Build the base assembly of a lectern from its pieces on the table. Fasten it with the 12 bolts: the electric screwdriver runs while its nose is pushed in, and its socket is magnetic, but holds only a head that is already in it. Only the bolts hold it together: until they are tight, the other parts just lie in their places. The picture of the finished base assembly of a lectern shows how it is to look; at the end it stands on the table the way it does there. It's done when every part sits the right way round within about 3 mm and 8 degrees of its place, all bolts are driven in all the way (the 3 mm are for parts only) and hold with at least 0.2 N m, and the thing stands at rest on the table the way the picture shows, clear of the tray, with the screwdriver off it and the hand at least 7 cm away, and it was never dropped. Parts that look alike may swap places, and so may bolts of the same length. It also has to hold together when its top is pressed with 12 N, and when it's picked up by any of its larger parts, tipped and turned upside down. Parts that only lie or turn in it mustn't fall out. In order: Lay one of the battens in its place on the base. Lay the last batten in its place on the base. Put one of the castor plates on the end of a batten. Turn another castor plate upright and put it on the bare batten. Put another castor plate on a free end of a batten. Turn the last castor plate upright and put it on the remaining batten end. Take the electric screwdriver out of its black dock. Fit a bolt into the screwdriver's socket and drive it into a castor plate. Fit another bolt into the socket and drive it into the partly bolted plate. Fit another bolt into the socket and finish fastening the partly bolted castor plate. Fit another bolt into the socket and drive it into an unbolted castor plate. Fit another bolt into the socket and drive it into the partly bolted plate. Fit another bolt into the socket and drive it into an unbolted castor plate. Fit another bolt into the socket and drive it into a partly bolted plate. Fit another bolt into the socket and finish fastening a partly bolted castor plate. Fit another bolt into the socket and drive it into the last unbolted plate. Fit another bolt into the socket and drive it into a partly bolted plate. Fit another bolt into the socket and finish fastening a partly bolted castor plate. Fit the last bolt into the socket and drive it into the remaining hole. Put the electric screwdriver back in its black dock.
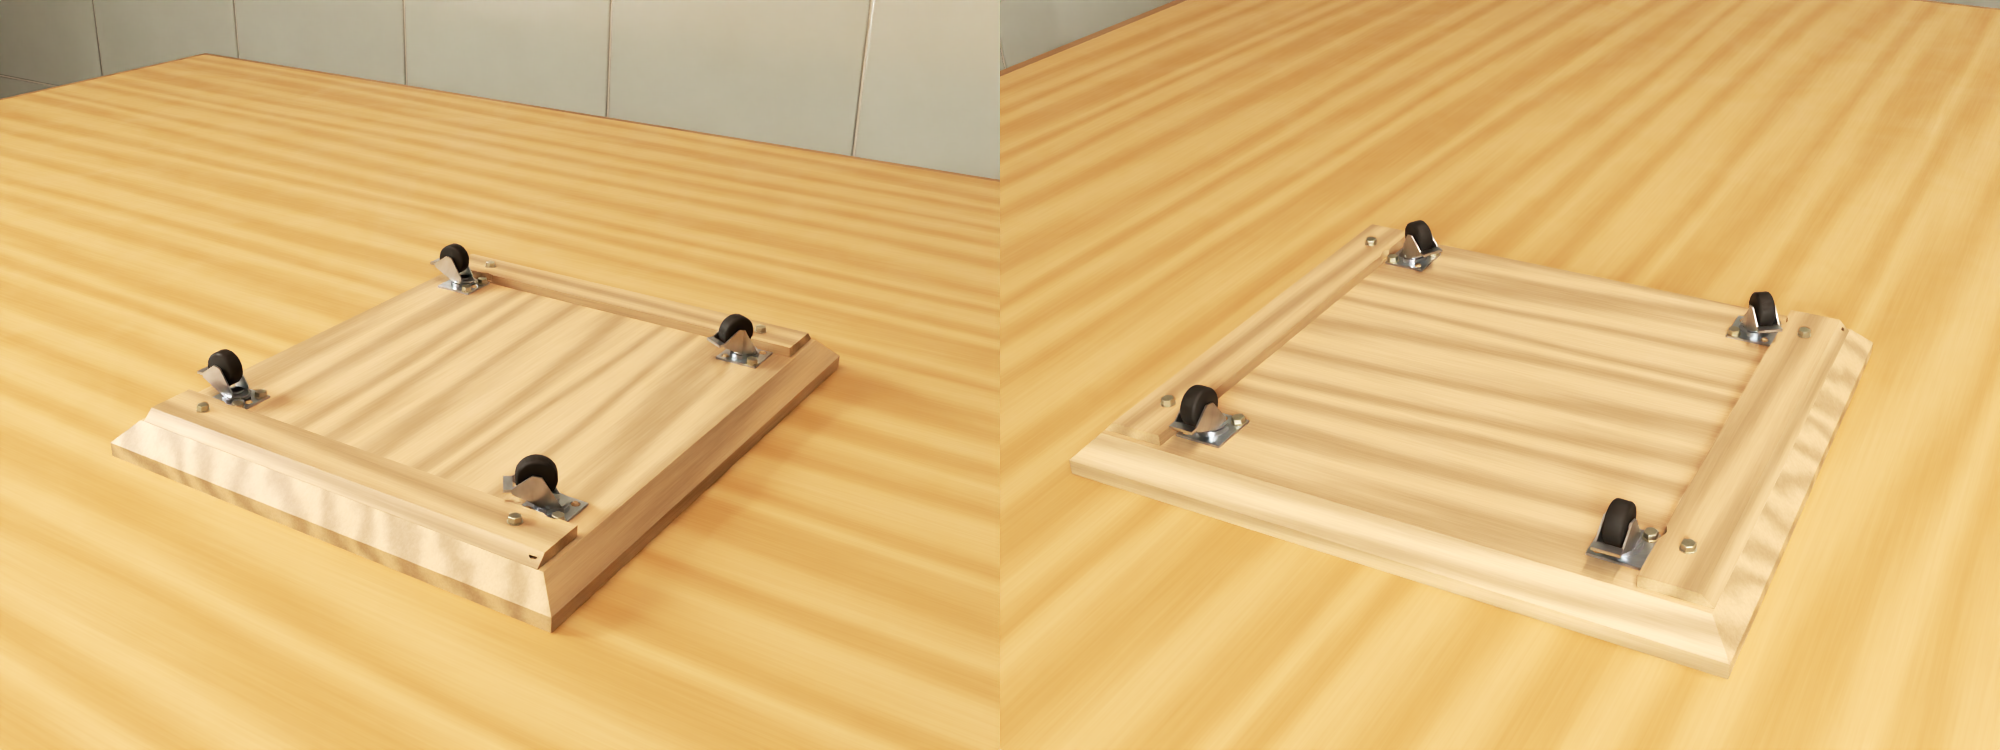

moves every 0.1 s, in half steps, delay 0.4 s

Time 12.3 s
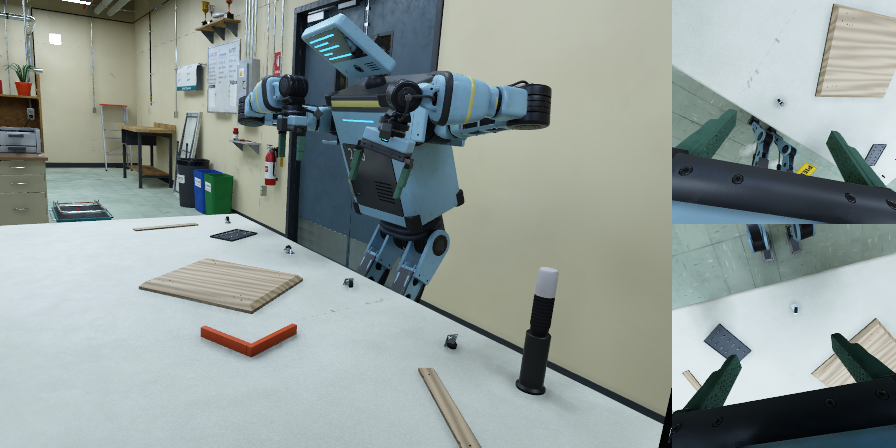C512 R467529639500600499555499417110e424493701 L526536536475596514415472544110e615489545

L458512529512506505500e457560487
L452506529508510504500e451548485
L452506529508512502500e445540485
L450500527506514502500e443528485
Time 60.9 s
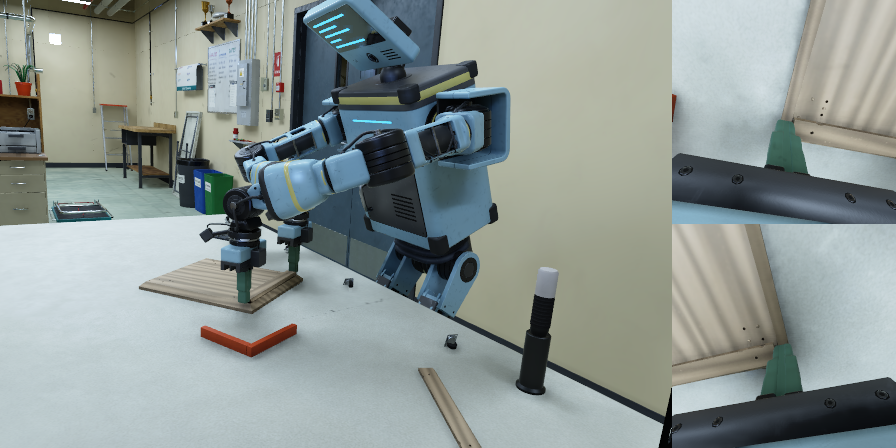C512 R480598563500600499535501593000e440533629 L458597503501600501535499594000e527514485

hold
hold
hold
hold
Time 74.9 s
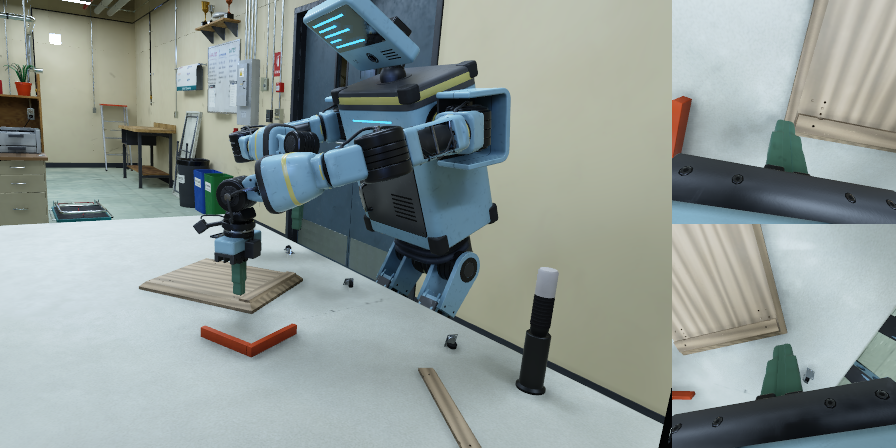C512 R480567565499600497536504593000e434519628 L456592502502600504536496593000e526512486

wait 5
B500502500
B499505500
B499507500
B498509500
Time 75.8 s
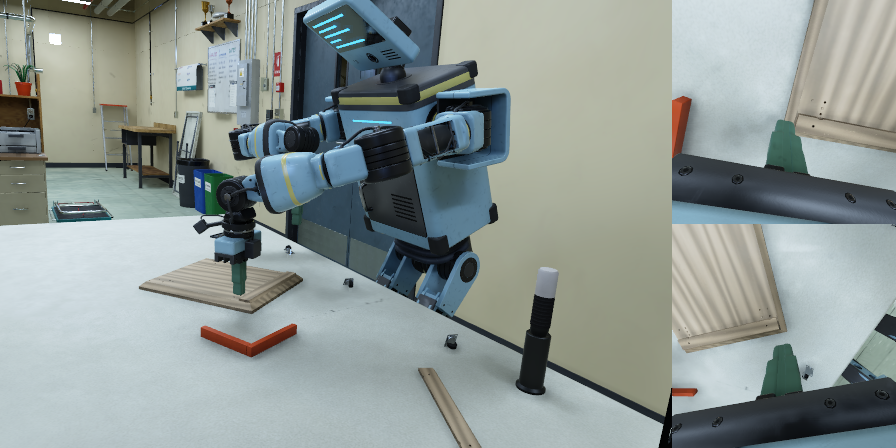C512 R480565565499600497536503593000e434518628 L456592502502600504536496593000e526512486

B498512500
B498514500
B497516500
B497519500
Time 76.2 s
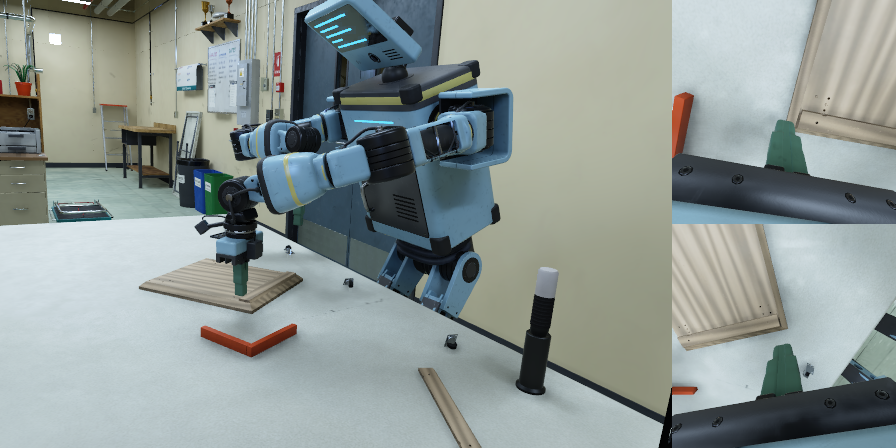C512 R482565563499600497536503593000e436518626 L457592500502600503536496593000e528512483

R502500500 B496521500
B496523500
B496524500
B496526500
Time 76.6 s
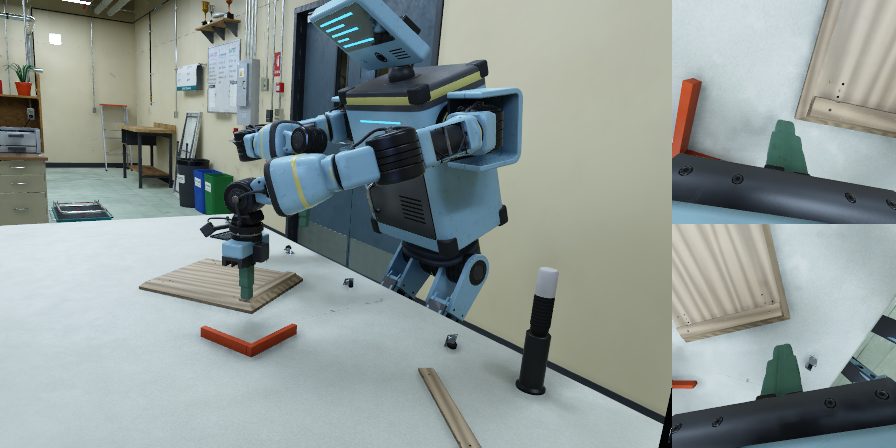C512 R487566558499600497536503593000e441518621 L462592495502600503536496593000e533512478

B495528500
B495530500
B495532500
R500500500 B494533500
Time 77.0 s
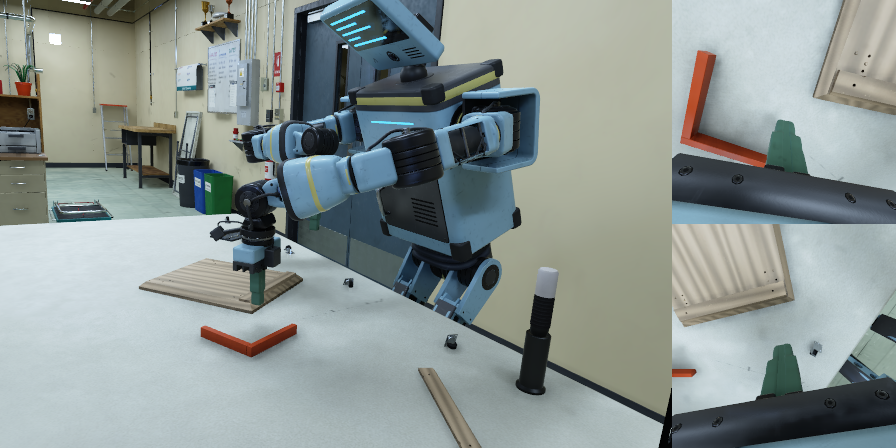C512 R494566550499600497536503593000e448518613 L470592487502600503536496593000e540512470

B494534500
B494535500
B494536500
B494538500
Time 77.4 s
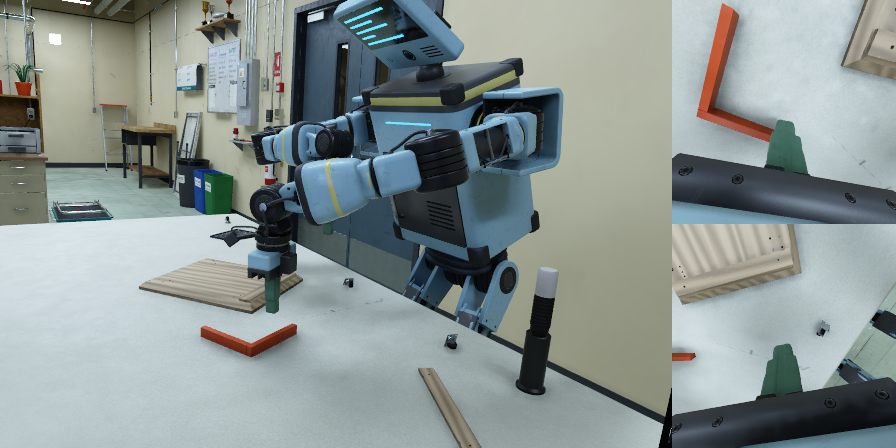C512 R504566540499600497536503593000e458518603 L479592477502600504536496593000e550512460

B494539500
B493539500
B493539500
B493539500
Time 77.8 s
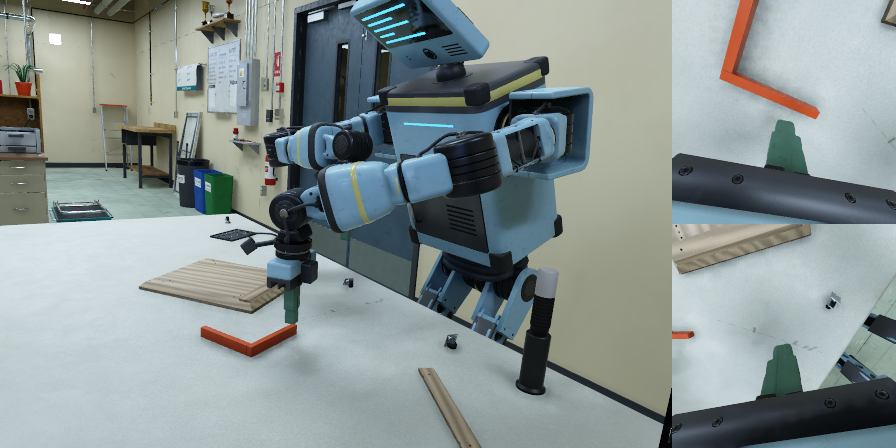C512 R515566528499600497536503593000e469518591 L490592465502600503536496593000e561512448

B494540500
B494540500
B493540500
B493540500
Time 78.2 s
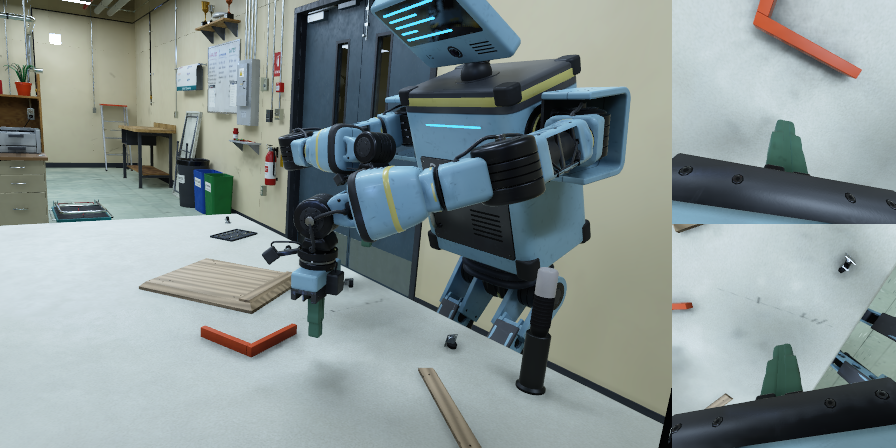C512 R527566516499600497536503593000e481518578 L502592452502600503536496593000e573512436

B493540500
B493539500
B494538500
B494537500
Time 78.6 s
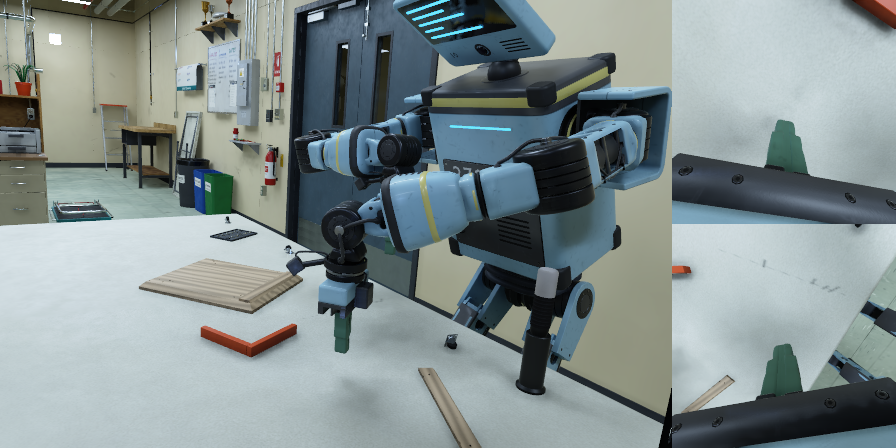C512 R539566502499600497536503593000e493518565 L514592439502600504536496593000e585512422

B494537500
B494536499
B494534499
B494533500
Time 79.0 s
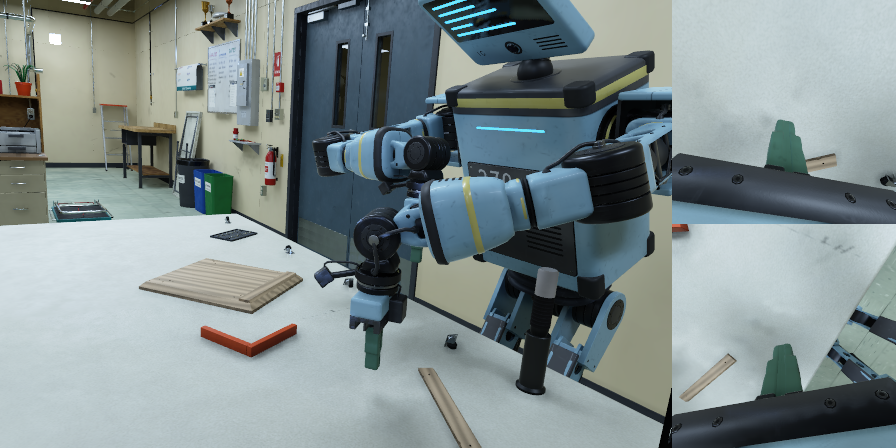C512 R550566490499600497536503593000e504518553 L526592426502600504536496593000e596512410

B495532501
B495530500
B495528500
B496527500
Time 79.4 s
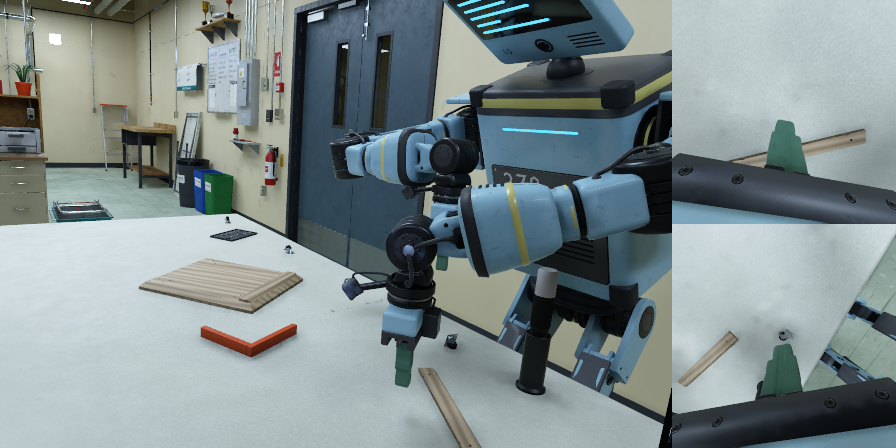C512 R561566479499600497536503593000e515518542 L536592415502600504536496593000e607512399

B496525500
B496523500
B496521500
B497519500
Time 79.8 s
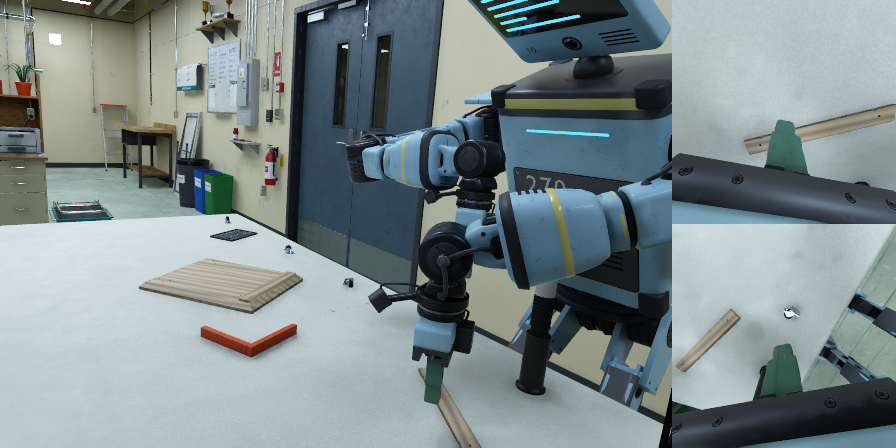C512 R570566469499600497536503593000e524518532 L545592406502600504536496593000e616512389

B497516500
B498514500
B498512500
B498510500
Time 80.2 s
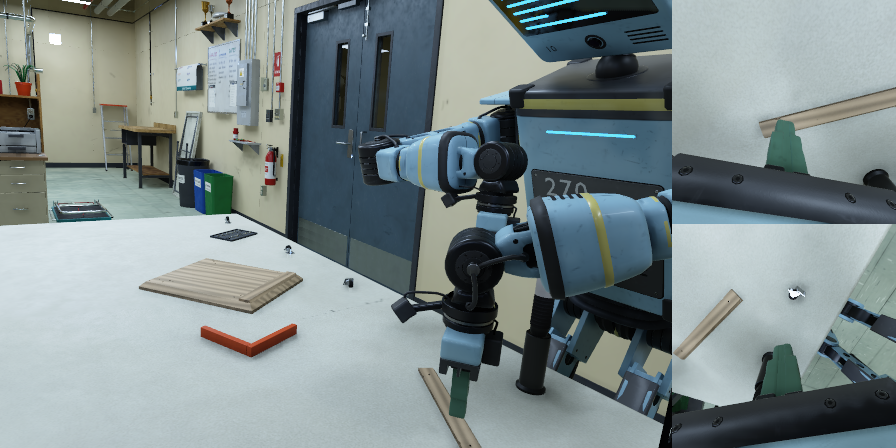C512 R576566462499600497536503593000e530518525 L552592399502600504536496593000e622512382

B499508500
B499505500
B499503500
hold
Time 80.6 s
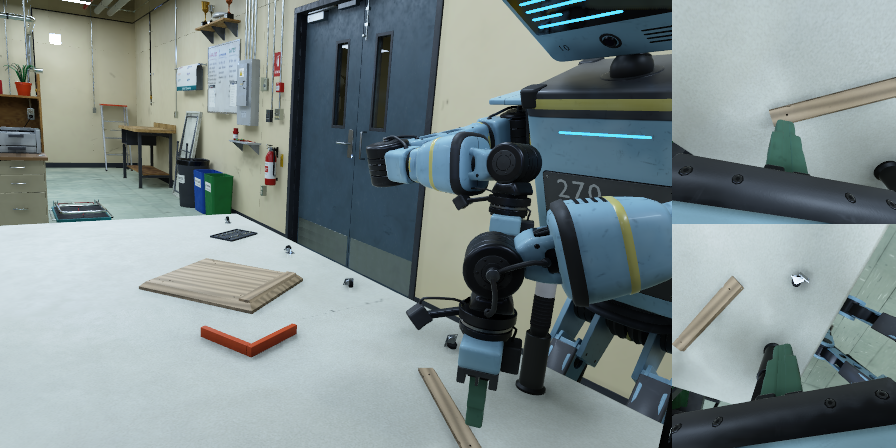C512 R580566458499600497536503593000e534518521 L555592395502600504536496593000e626512378

hold
hold
hold
hold
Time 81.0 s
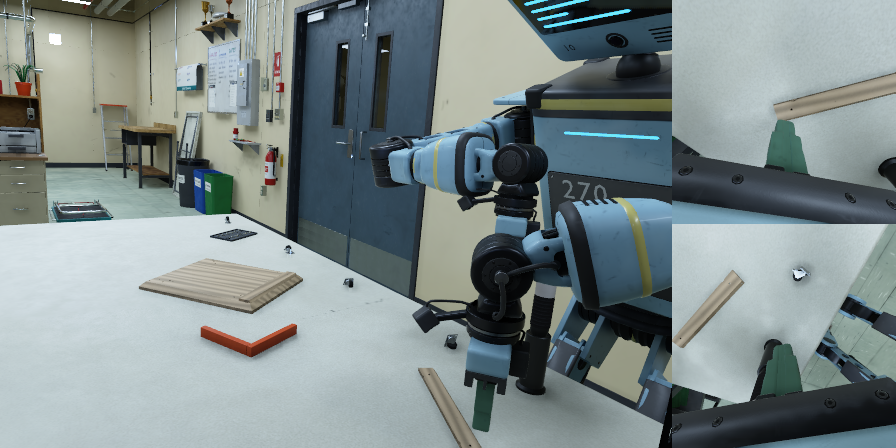C512 R581566457499600497536503593000e535518520 L557592394502600504536496593000e627512377

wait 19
R498502498500500500540 L500498500
R494508492500500500540 L504494500
R487516483500502500540 L510486499
R474528467500504500540 L526478500502500500500
R461540454500504500540 L546470501504500500500
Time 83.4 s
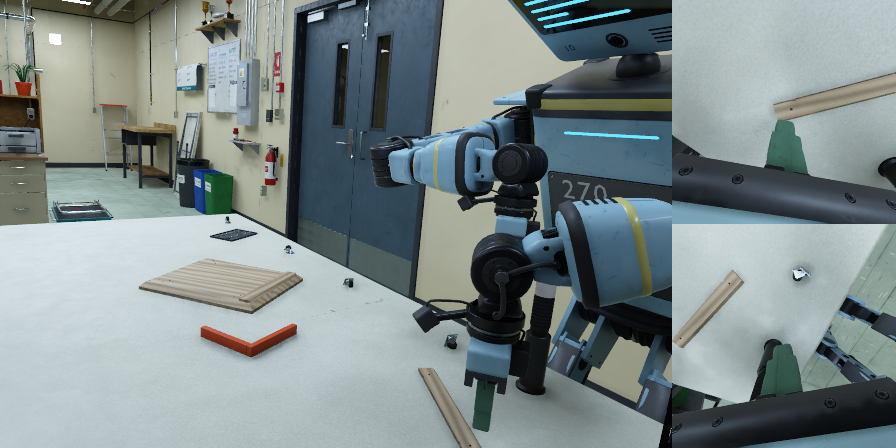C512 R581566457499600497536503593003e535518520 L557592394502600504536496593000e627512377

R456550440500506500540 L570466498506500498500
R452554433500506500539 L586464493506500498500
R448558431500506500500 L596468490508500498500e583474449
R444558431500508500500 L597474486508500500500
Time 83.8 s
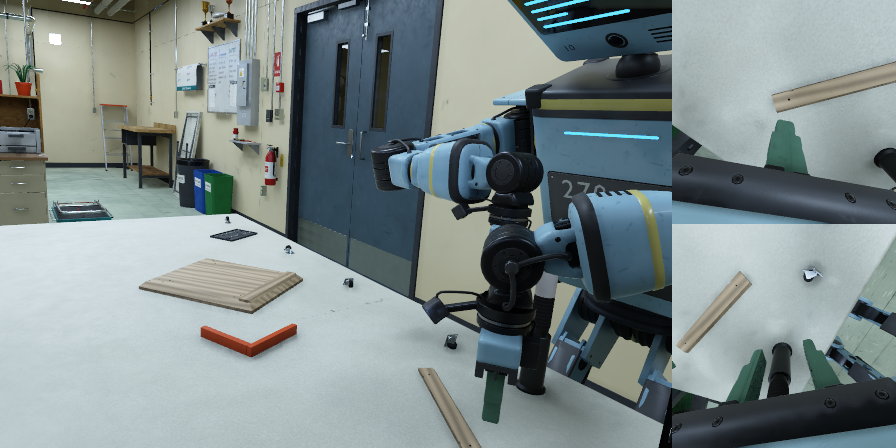C512 R575572450499600497538503592061e536520518 L562587394502600505536495593000e632510372

R442558431500508500500 L597482478506500500500
R446556435500506502500 L597488472504498498500
R452550443500506502500 L594492464504498498500
R461540450 L592496456502500500500
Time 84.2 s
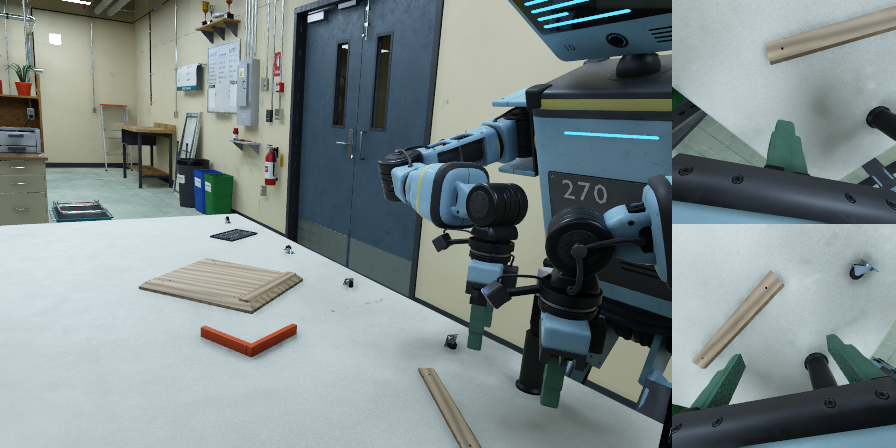C512 R564584435500600498543502590100e541525510 L582580392502600509536490593000e650504361

R472530464498504500500 L589502451e599490488
R482518475 L585510445498500500500
R491508488 L574520437494500500500
L564530434492500498500
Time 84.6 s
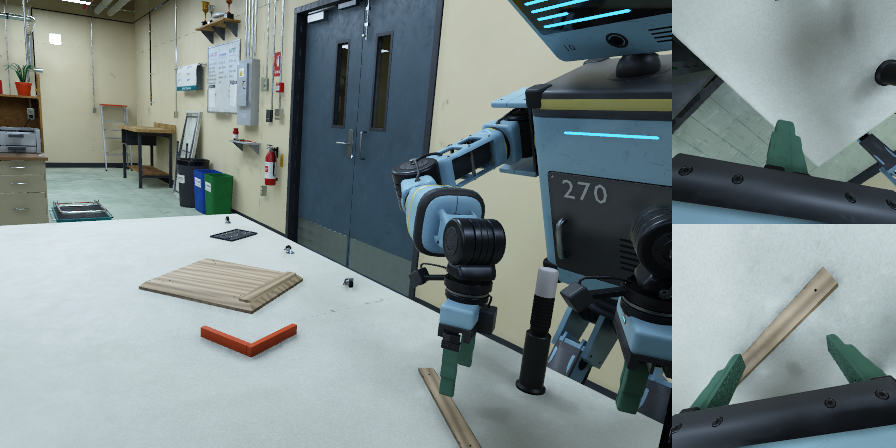C512 R554595423500600499547501588100e549528499 L602578385502599512535488593000e672503355

L546534435492500498500
L531534442492502500500
R500500498 L519526457494502500500
L510516473
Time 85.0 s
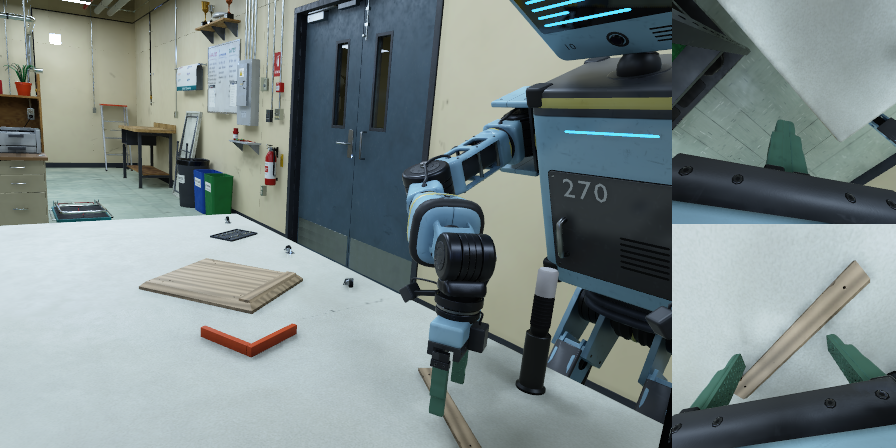C512 R552598420500600499548501588100e551528496 L619582372502600508535491593000e690503355

L505508488
hold
hold
hold
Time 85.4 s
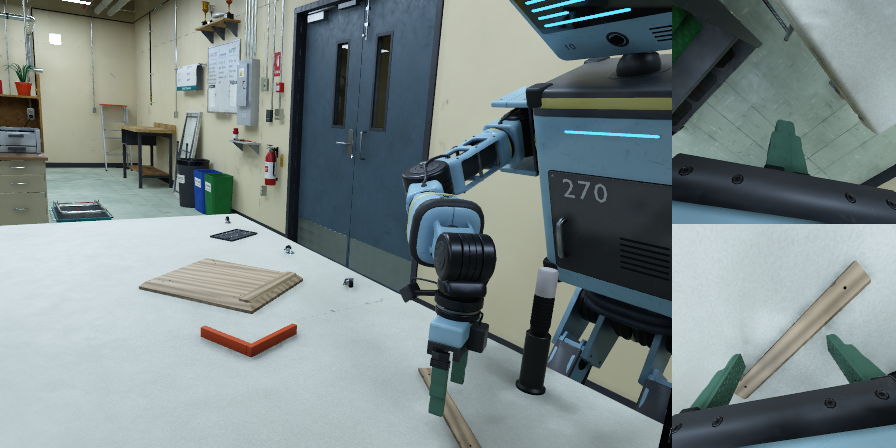C512 R552597419499600498548502588100e551528496 L624588362502600505536495593000e695504356

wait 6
R502506500
R504512500
R506518500
R506520500
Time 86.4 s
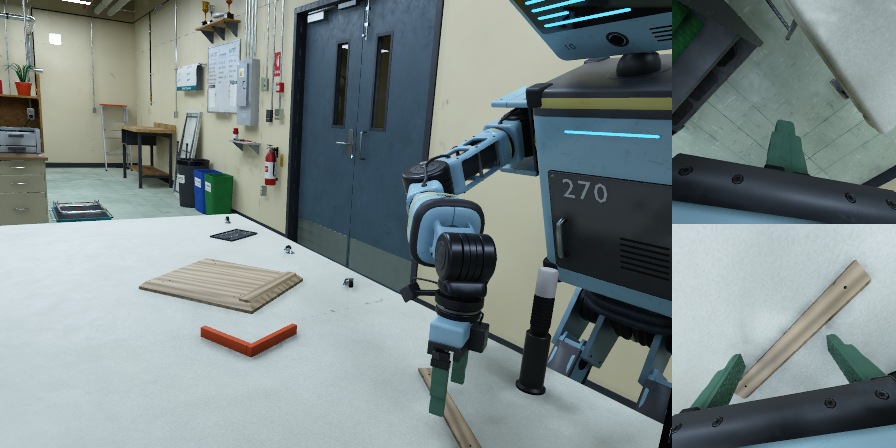C512 R552597419499600498548502588100e551528496 L624588362502600504536495593000e695504356

R504518502
R504514502
hold
hold
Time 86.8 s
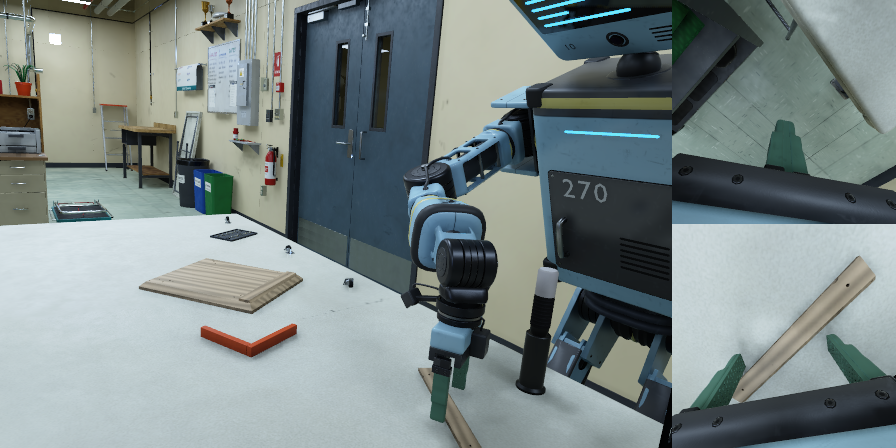C512 R553601419499600498548502588100e553530496 L624588362502600504536495593000e695504356

hold
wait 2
R500502500
R500504500
R500506500
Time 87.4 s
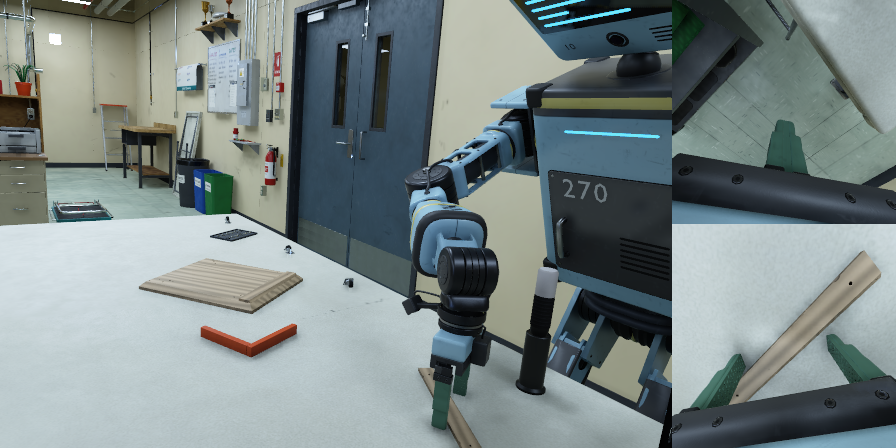C512 R553603420499600498548502588100e553530496 L624588362502600504536495593000e695504356

hold
hold
hold
hold
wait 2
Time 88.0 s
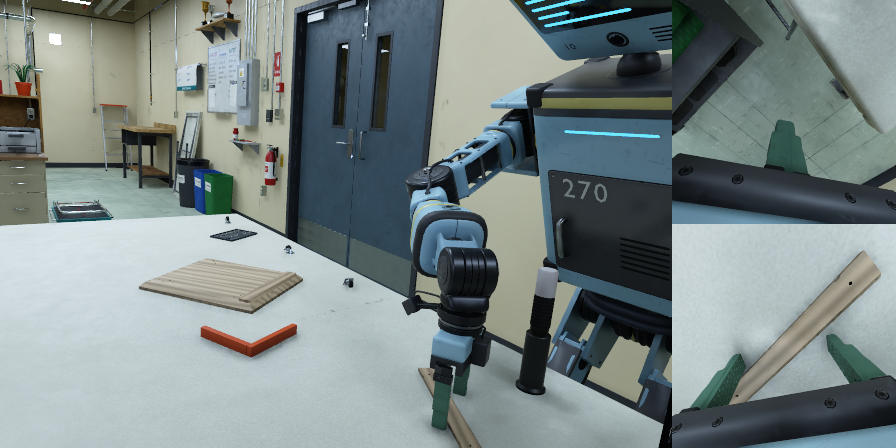C512 R553603420500600499548501588100e553530495 L624588362502600504536495593000e695504356

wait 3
R500506500498496502500
R500506500498490502500
R498506500498480500500
R496506502500468500500
R496506502498458502500
R496506502498450502500
R496506500498444502500
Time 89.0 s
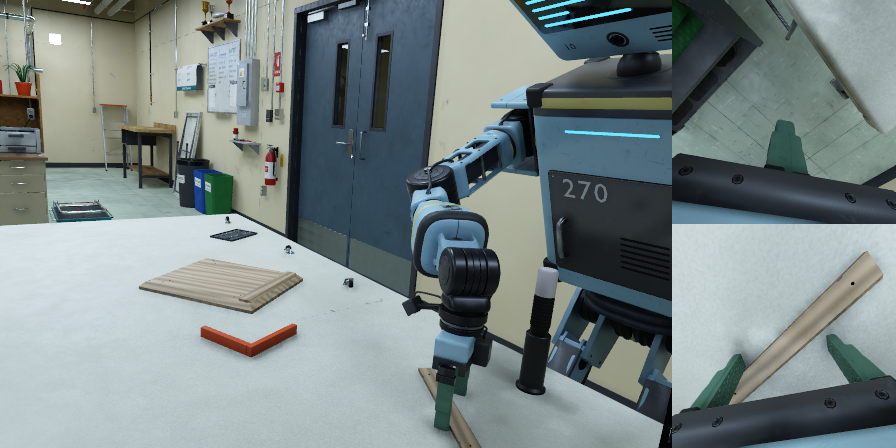C512 R554603419500600499541501591100e553530495 L625589362502600504536495593000e695504356

R496506500498444502500
R498506500498442500500
R496506498498442500500
R500506498498442500500
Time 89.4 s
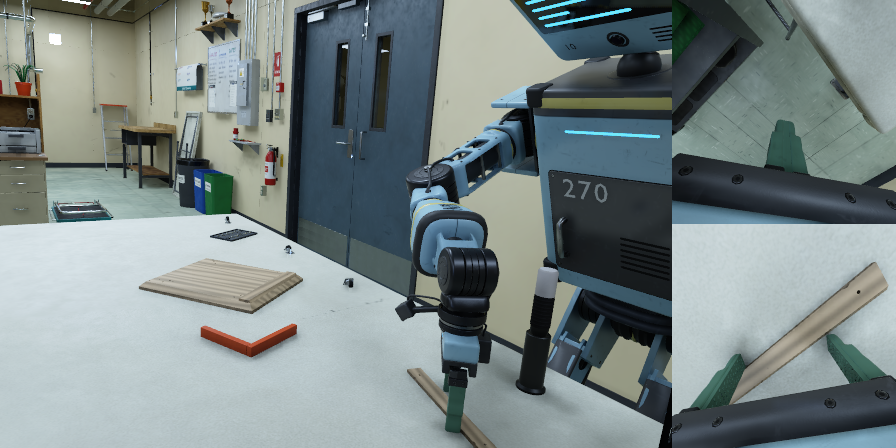C512 R553603420500600499508501600100e553529495 L624588362502600504536495593000e695504356

R498506498498442500500
R496506500498444500500
R496506500498444500500
R496506500498442500500
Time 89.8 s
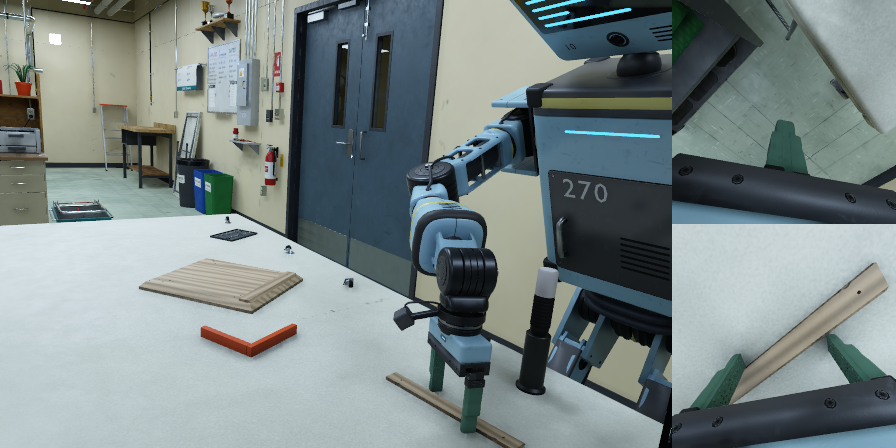C512 R554603420501600499467501594100e553528495 L625588362502600504536495593000e695504356

R496506498498442500500
R500504498498444498500
R500504496498444498500
R500504498498444498500
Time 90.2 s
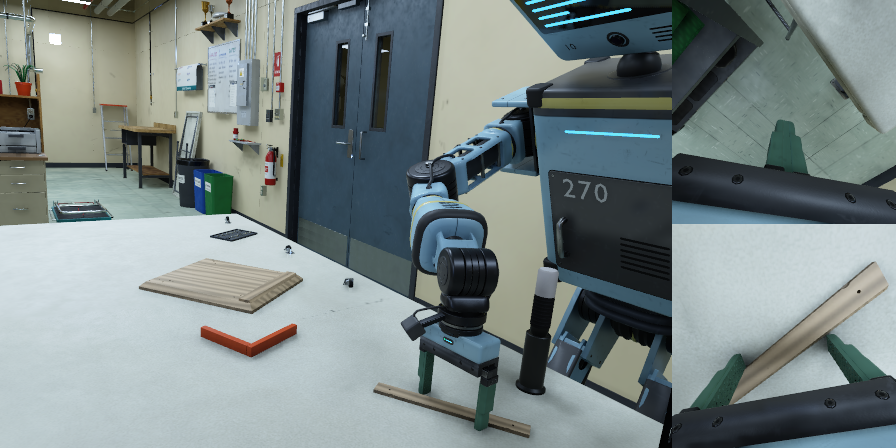C512 R553603420500600500432500573100e552527494 L624588362502600504536495593000e695504356

R500504496498442498500
R500506498498442498500
R502504500498444498500
R500504500500444498500
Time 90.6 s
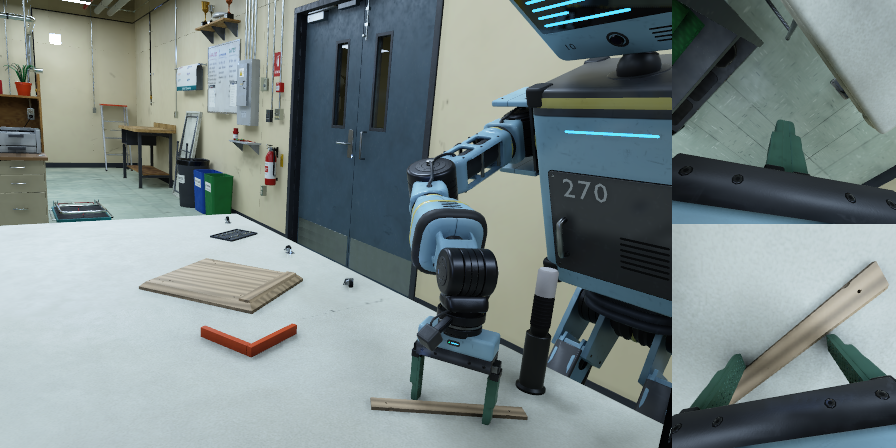C512 R553603420500600500408500540100e552526494 L624588362502600504536495593000e695504356

R500504498500444496500
R502504498498444496500
R502504500500442498500
R502504500500442498500
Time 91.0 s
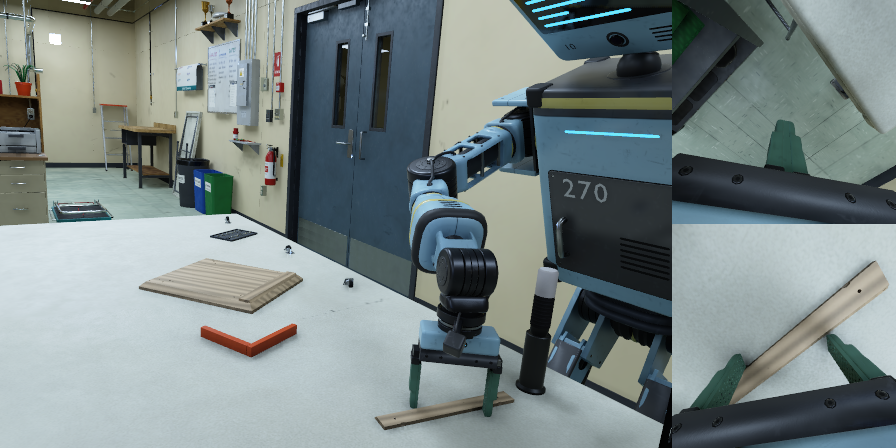C512 R553603420500600500400500499100e552525493 L624588362502600504536495593000e695504356

R502506500500444498500
R500506502500444498500
R500504502502446498500
R502502502502454498500
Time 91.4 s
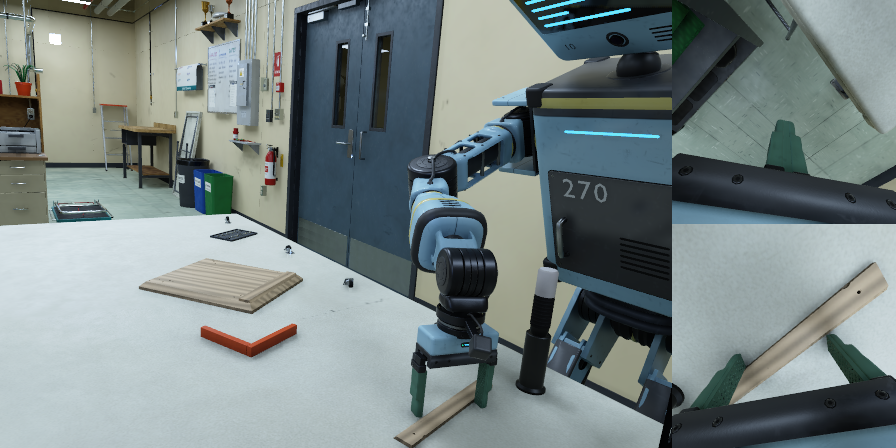C512 R553603420500600500409500459100e552525493 L624588362502600504536495593000e695504356

R504498502502464498500
R502488502502478498500
R500472500500490498500
R500464500
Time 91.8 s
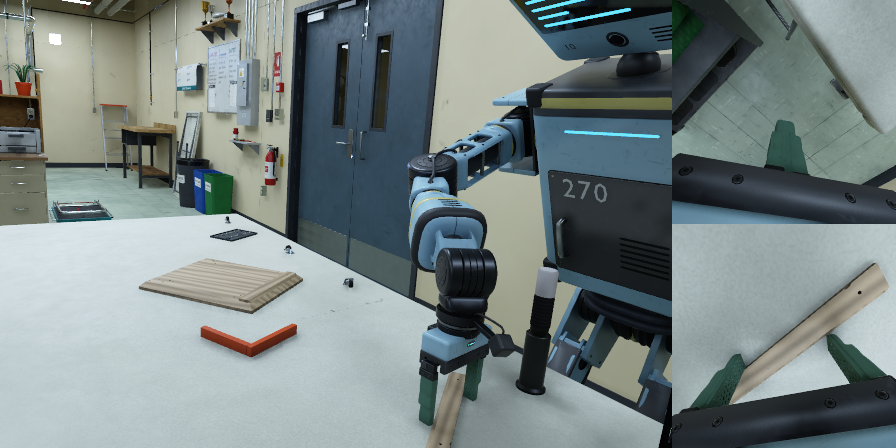C512 R553603420500600500430500428100e552524493 L624588362502600504536495593000e695504356

R500462500500500500500
R500466500
R500476500
R500486500
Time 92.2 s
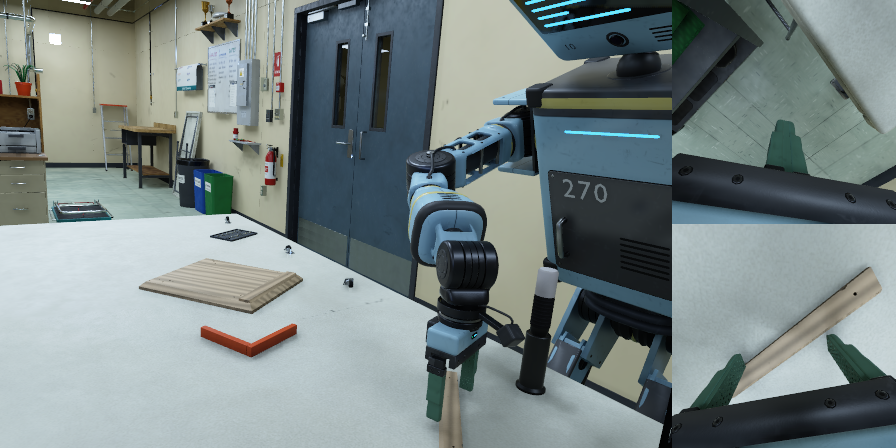C512 R553598420501600500438501421100e550521494 L624588362502600504536495593000e695504356

hold
hold
hold
hold
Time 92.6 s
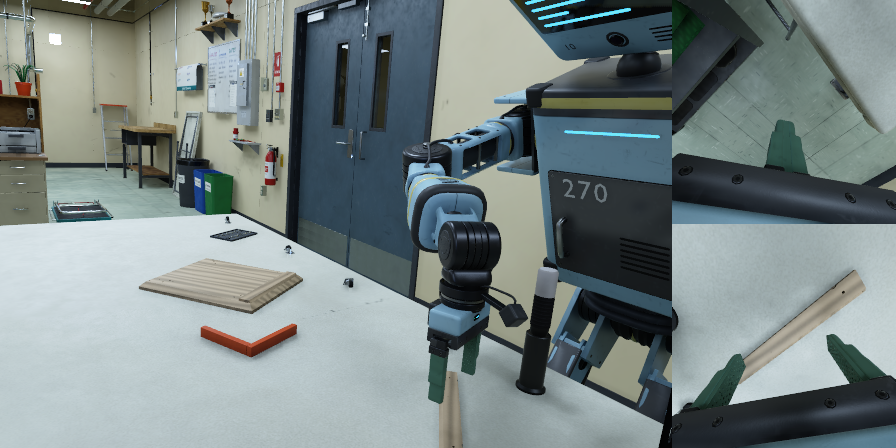C512 R553592420501600500438501422100e549518494 L624588362502600504536495593000e695504356

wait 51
L500496500498498500500
L500492500
L502492504500490500500
L505496510500478500500
L511506515498466500500e506496500
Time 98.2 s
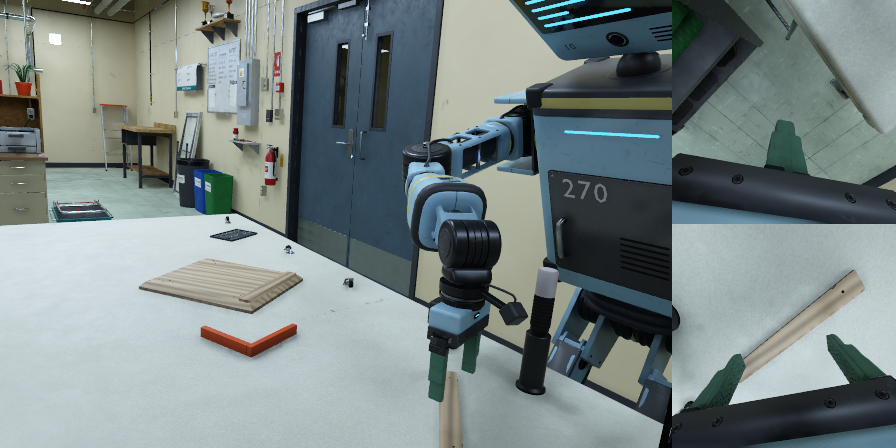C512 R553592420501600501438501422100e549518494 L624588362502600504536496593000e695504356

L517516519496454500500
L517520519496452500500
L515520519496454500500
L513518515498464500500
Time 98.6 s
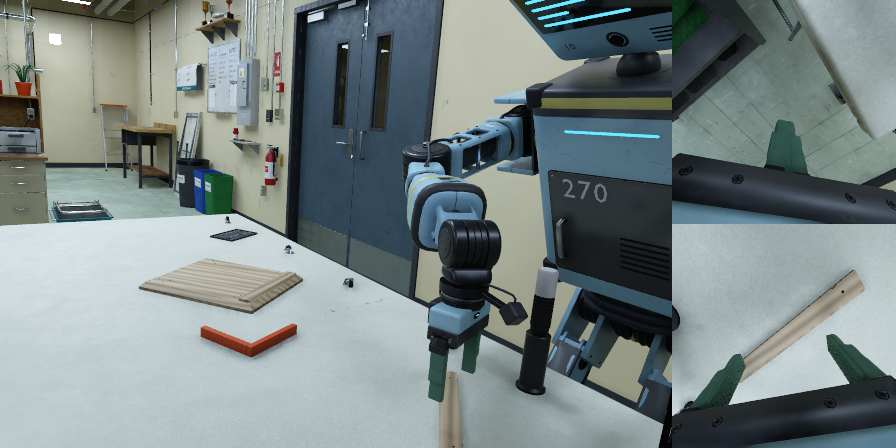C512 R553592420501600500438501422100e549519494 L626588364501600503521497598000e696503356

L507512510500476500500
L502506504500488500500
hold
hold
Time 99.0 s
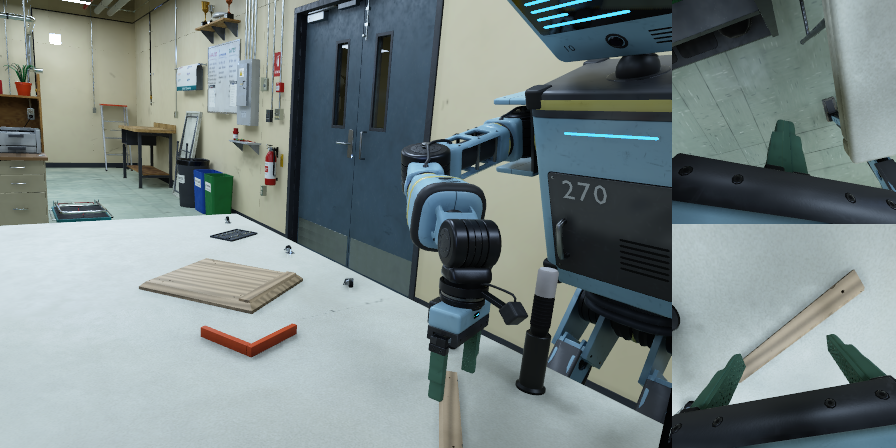C512 R553592420501600500438501422100e548519494 L629592368501600501488500599000e698505357

L500500500
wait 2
B501498498
B503493492
B505487485
B507481479
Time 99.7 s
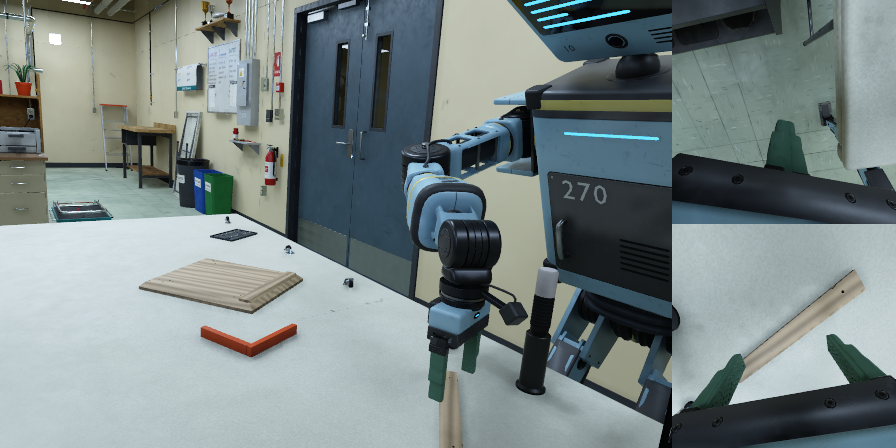C512 R553592420501600501438501422100e548519494 L629593368501600501483500598000e698505357

B508475474
B509471470
B511469466
B512466464
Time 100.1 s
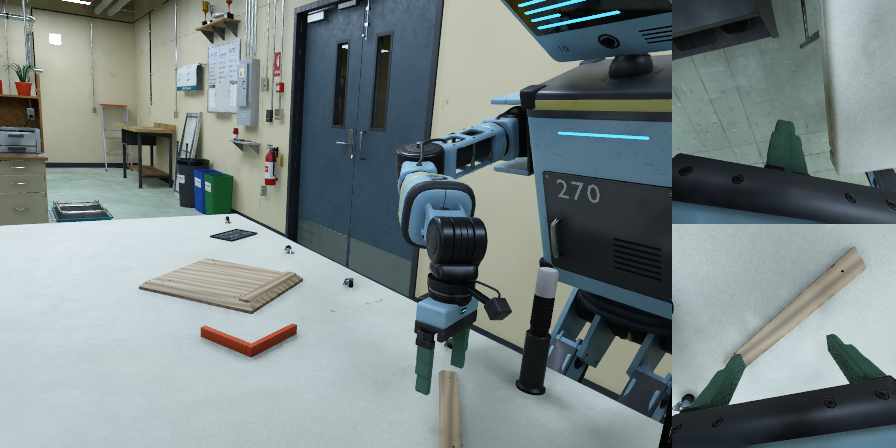C512 R546592427501600501435501424100e544519502 L620593372501600501487499599000e688505358

B512465462
B512465462
B511465462
B511467464
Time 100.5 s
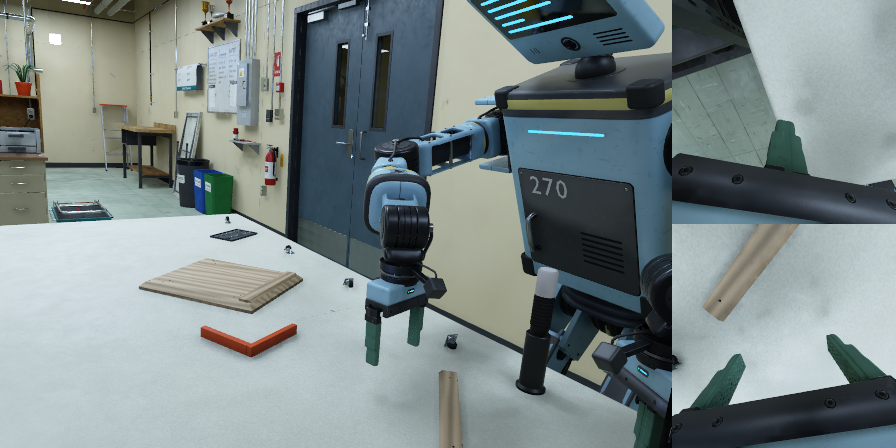C512 R528592448501600500428501431100e534519523 L596593386501600501497500600000e663505365

B510470467
B509474472
B508478477
B506484482
